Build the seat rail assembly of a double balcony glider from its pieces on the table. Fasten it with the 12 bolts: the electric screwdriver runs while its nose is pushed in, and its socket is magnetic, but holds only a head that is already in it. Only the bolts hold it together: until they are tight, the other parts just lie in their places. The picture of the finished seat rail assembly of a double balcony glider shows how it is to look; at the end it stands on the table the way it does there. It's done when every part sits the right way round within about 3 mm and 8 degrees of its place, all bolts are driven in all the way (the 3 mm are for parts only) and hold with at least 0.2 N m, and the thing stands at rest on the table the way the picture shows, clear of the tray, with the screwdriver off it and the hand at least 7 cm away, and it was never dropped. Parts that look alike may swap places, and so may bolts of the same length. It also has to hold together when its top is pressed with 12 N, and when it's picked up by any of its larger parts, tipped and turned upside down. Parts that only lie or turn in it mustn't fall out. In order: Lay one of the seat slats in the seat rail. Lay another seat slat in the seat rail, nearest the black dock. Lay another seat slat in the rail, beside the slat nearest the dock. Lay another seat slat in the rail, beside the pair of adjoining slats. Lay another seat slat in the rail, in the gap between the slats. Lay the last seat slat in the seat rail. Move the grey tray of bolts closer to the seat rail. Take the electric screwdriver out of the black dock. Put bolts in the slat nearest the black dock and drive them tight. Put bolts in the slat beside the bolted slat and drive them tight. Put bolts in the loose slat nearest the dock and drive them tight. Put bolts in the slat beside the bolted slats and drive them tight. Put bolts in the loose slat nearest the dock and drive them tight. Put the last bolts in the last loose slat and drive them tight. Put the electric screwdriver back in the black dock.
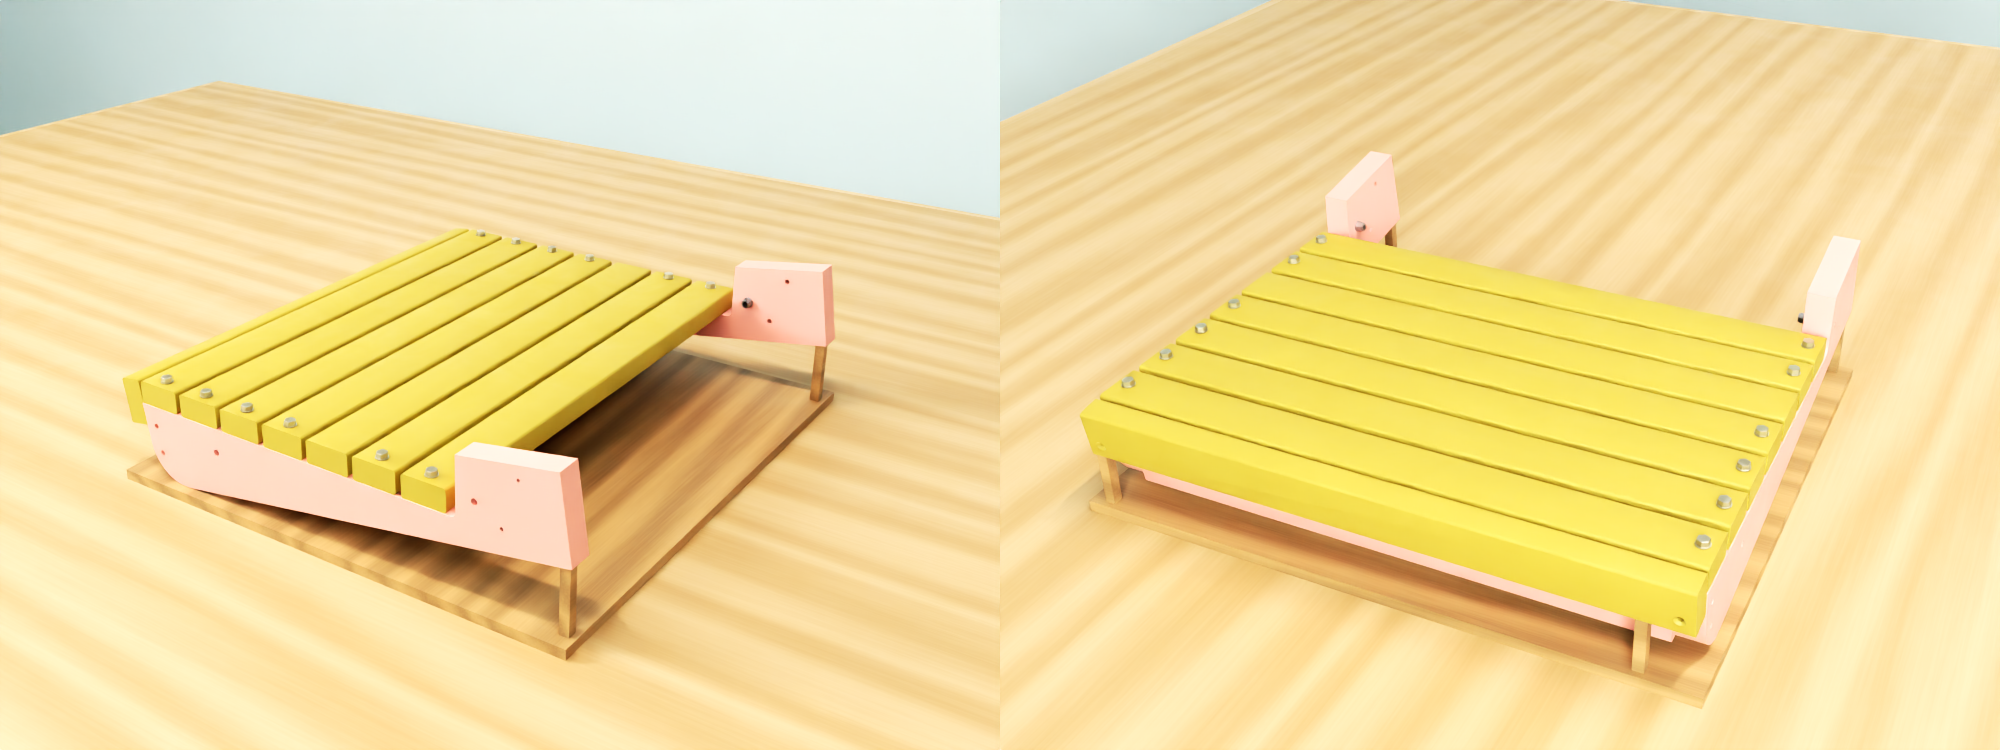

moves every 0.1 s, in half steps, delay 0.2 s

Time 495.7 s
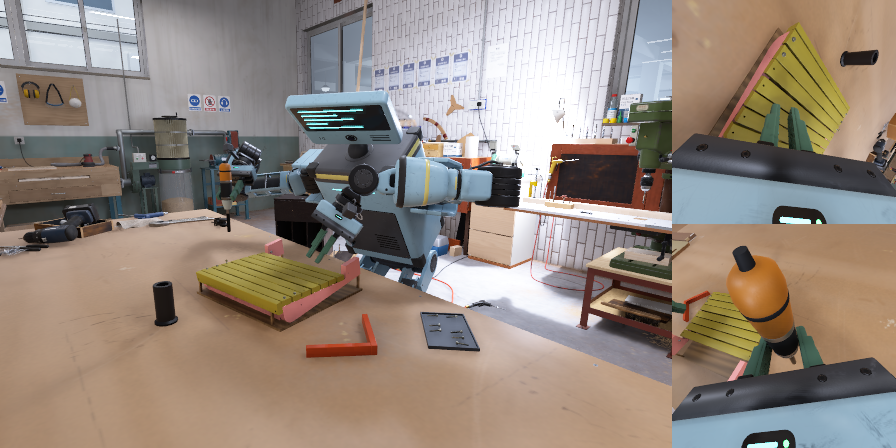C513 R415546539482556419402500522035e399551646 L488571463443581487420449531013e598531470

L558504467477528507500
L560506465476528509500
L558504464476526509500
L557502465477526510500
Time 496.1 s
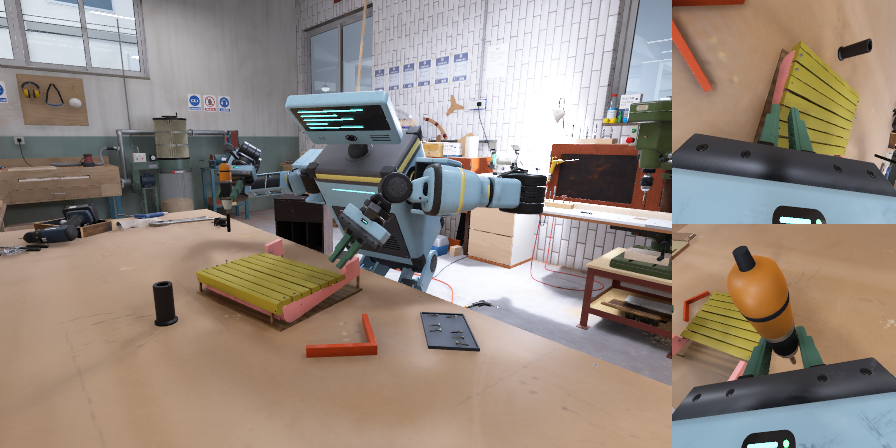C513 R415546539482556419402500522035e399551646 L501572455435575486432452555013e614536475

L560504465477528510500
L564508469476528509500
L563510470476526509500
L562512472476526509500
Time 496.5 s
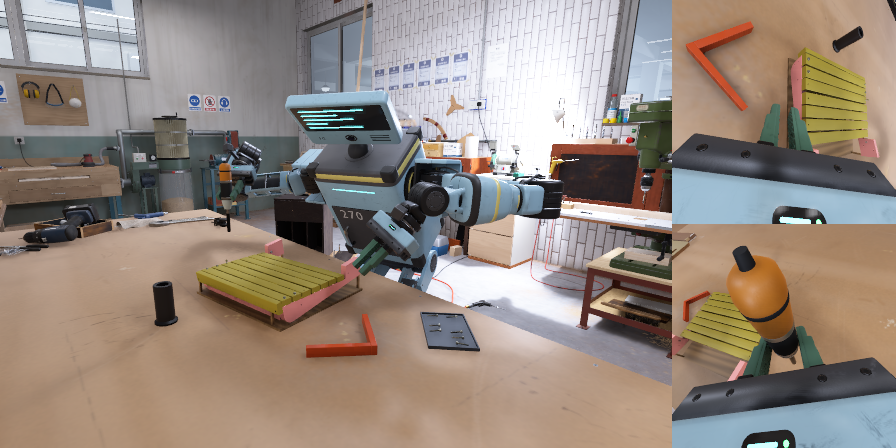C513 R415546539482556419402500522035e399551646 L514573448427568487449459575013e627539482

L561516473476528509500
L562518472476528509500
L563518470476526509500
L562520469476526509500
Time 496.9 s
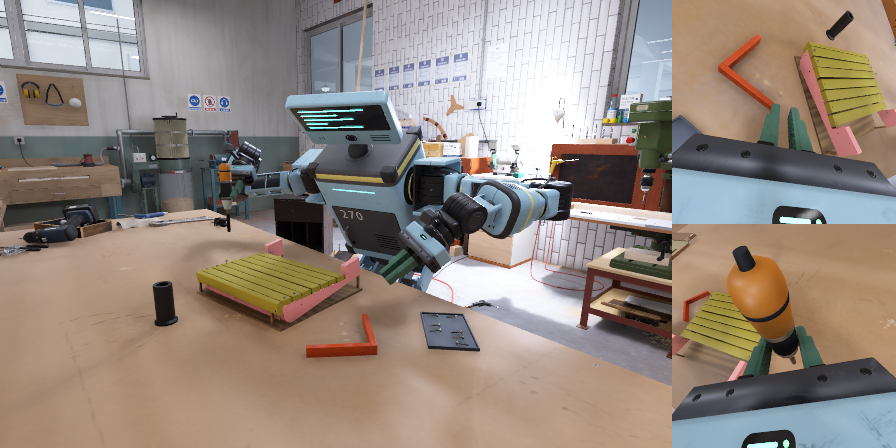C513 R415546539482556419402500522035e399551645 L528576442421560491468471590013e636541489

L562526469474528508500
L560534471474528508500
L553544473477526507500
L544550476482522507500
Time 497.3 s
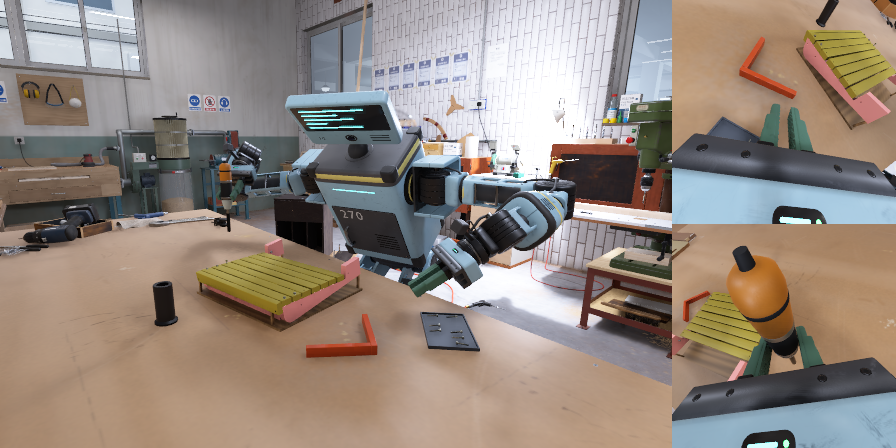C513 R415546539482556419402500522035e399551645 L541581435416554496488488599013e640542493

L531550483486514505500
L518544493493508502500
L507526500
L502510501
